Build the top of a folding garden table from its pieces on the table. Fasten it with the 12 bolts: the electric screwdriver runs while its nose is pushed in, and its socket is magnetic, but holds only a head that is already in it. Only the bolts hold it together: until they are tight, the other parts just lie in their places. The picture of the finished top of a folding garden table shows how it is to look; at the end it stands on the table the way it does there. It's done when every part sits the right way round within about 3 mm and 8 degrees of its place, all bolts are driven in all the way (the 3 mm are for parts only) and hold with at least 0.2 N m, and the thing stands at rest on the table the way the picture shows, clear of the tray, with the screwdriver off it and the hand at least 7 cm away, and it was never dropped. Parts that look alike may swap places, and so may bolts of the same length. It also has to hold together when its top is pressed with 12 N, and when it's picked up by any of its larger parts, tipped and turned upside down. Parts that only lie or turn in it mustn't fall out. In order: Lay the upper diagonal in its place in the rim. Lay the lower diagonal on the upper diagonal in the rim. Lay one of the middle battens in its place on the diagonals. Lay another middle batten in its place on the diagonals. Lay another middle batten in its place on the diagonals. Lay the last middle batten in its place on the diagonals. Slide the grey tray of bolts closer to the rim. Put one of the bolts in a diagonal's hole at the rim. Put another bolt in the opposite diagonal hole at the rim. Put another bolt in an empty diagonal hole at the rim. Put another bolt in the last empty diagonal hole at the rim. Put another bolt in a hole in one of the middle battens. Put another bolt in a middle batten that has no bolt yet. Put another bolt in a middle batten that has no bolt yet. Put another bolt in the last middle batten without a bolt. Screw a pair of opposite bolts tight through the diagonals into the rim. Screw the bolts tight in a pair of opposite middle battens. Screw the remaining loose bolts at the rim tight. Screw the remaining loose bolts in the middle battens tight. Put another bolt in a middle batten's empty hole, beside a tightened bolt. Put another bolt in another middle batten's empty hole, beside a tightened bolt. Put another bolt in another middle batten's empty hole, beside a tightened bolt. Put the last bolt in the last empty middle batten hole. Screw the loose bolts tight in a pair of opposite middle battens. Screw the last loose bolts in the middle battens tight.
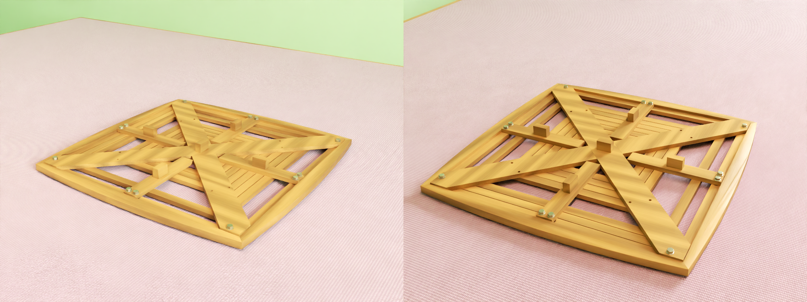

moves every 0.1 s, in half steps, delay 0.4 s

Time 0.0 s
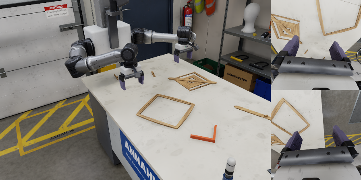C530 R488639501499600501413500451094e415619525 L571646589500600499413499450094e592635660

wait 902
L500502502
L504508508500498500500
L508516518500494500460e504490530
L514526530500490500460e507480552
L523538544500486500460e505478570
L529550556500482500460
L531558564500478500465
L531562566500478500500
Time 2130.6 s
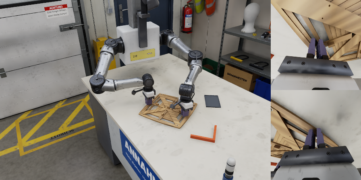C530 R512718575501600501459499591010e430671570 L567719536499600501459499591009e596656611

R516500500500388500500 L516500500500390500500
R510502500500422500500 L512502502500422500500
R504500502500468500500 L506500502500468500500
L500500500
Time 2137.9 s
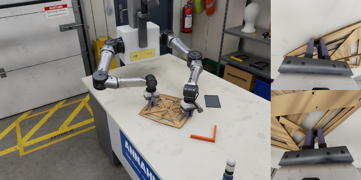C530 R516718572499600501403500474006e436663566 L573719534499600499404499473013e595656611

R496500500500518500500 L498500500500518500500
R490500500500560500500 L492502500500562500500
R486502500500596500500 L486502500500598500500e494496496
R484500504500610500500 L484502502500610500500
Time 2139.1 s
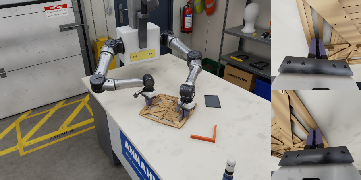C530 R512718574501600501446500584005e430671569 L568719535499600501446499584005e595656611

hold
hold
hold
hold
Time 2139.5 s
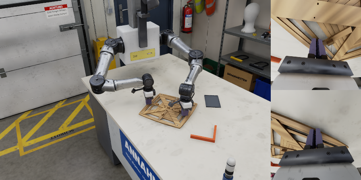C530 R512718576501600501488499599005e430673570 L567719537499600501487499599005e597655612

hold
hold
R500500496500484500500 L500500498500482500500
R504500490500440500500 L502500492500438500500
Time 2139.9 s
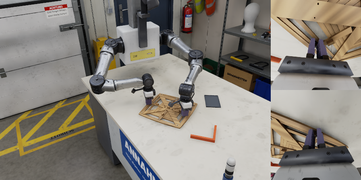C530 R512718576501600501487499599010e430673570 L567719537499600501487499599010e597655612

R506500488500402500500 L506500486500404500500
R508500488500390500500 L510500486500390500500e490500494
R512500488500388500500 L512500490500388500500
R514498492500388500500 L514498492500388500500
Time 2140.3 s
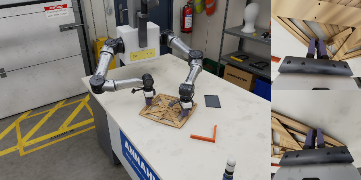C530 R512718575501600501482499598010e430672570 L567719537499600501481499598010e597655612

R516498496502388500500 L514500496500390500500e498498500
R516500498500388500500 L514500500500388500500
R512500500500406500500 L514500500500406500500
R506500502500450500500 L510502500500450500500
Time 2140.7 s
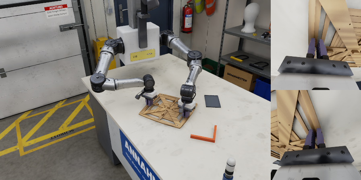C530 R513719573500600501417500556010e432668568 L569719534499600500417499555010e595656611

R502500502500486500496 L502500500500486500496
hold
hold
hold
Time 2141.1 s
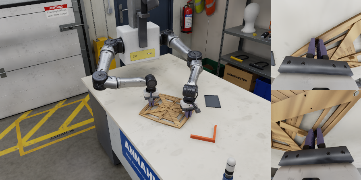C530 R516718572499600501402500480010e435663566 L573719534499600499402499479010e595656611

hold
hold
hold
hold
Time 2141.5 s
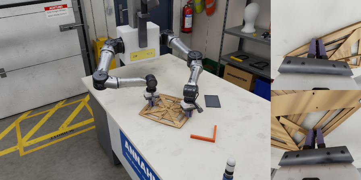C530 R516718572499600501404500474010e436663566 L573719534499600499404499473006e595656611

R496500500500518500500 L498500500500518500500
R490500498500562500500 L490500500500562500500
R486500500500596500500 L486500500500596500500e494496496
R484500502500610500500 L484500502500608500500
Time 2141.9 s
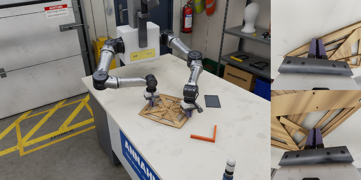C530 R516718572499600501403500474005e436663566 L573719534499600499404499473005e595656611

R484500506500612500500 L484500506500612500500
R486500508500612500500 L486500508500612500500e506496502
R490500510500612500500 L488500510500612500500
R492500512500612500500 L492500512500612500500
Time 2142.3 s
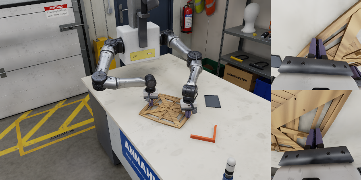C530 R515718572500600501401500515005e433665567 L571719534499600499401499515005e594656611

R494502512500594500500 L496500512500594500500e512496506
R498502506500552500500 L498500508500550500500
R500500502500514500505 L500500502500514500514
L500500498500502500505
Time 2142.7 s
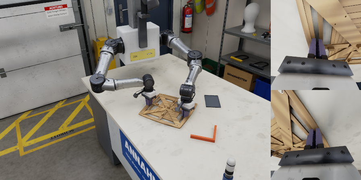C530 R512718574501600501456500590005e430672570 L567719536499600500455499589005e596656612

hold
L500500500
hold
hold
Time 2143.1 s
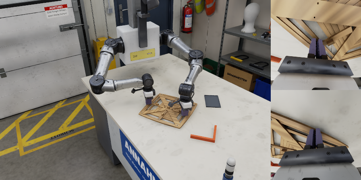C530 R512718576501600501488499599005e429673570 L567719537499600501487499599005e597655612

hold
hold
hold
hold
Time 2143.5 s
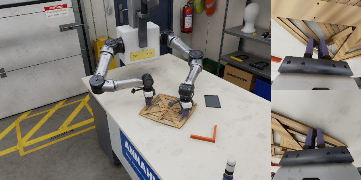C530 R512718576501600501487499599010e429673570 L567719537499600501487499599013e597655612

R502500498500484500500 L500500498500482500500
R504500492500440500500 L502500492500438500500
R506500486500402500500 L506500486500402500500
R508500486500388500500 L510500486500390502500e488498494
R512500490500388500506 L512500488500388502505
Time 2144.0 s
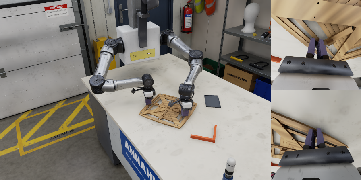C530 R512718576501600501487499599010e429673570 L567719537499600501487499599010e597655612

R514500492500388500500 L514498492500388500500
R514500496500388500500 L514500496500388500500
R516500500500388500500 L516500500500388500500e504498500
R514498500500406500500 L514500502500406500500
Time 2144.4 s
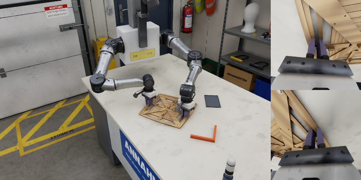C530 R513718574501600501431500573010e431669569 L568719534498600500431499572010e595656611

R506500500500450500500 L508498500500450500500
R502500500500486500500 L502500500500486500500
hold
hold
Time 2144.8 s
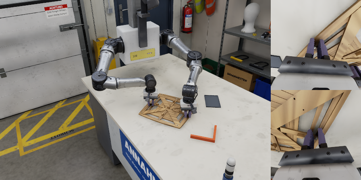C530 R515718572500600502400500496016e435664567 L572719534499600499400499495015e594656611

hold
hold
hold
hold
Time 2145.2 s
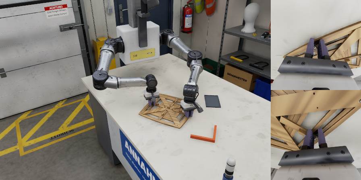C530 R516718572499600501404500474016e436663566 L573719534499600499404499473015e595656611

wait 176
R500500500500500500494 L498500500500506500500
L496500500500518500500
R498500500500500500490 L496500502502528500495
L496502502502532500500
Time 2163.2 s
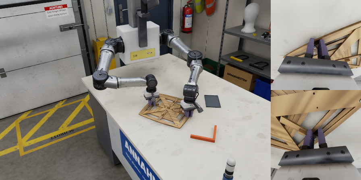C530 R516718572499600501403500474016e436663566 L573719534499600498404499473015e595656611

L496502500500526500491
L496500500500514500500
hold
hold
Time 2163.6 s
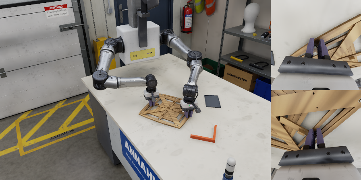C530 R516718572499600501403500474006e435663566 L573719534499600499401499488015e595656611

R498500500500518500500
R492502498500562500500 L500500500500500500497
R486502500500598500500 L498500500500518500500
R484502502500610500500 L492500502500562500500
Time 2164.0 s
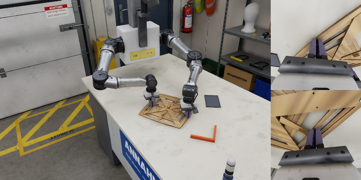C530 R516718572499600501403500474005e435663566 L572719534499600500400499497005e594656611

R484502506500612500500 L488502504500598500508e504494498
R486502508498612500500e486518506 L486502506500610500500
R490500512498612500500 L488502510500612500500
R492500514500612500500 L492502512500612500500
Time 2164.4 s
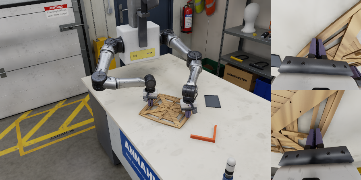C530 R514718572500600502403500526005e433665567 L572719534499600500400499509005e594656611

R496500512502594500500 L494500512500594500500
R498500508500550500500 L498500508500550500500
R500500502500514500515 L500500502502514500514
R500500500500502500505 L500500500502502500505
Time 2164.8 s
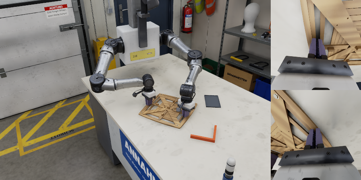C530 R512718574501600500456500590005e430669569 L568719535499600500440499580005e595655611

hold
hold
hold
hold
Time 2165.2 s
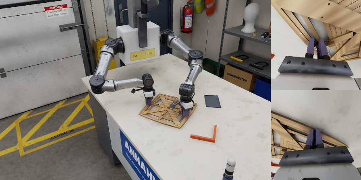C530 R512718575501600501488499599005e429673570 L567719536499600501470499595018e597655612

hold
hold
R500500498500482500500 L502500498500486500500
R502500492500438500500 L504500494500450500500
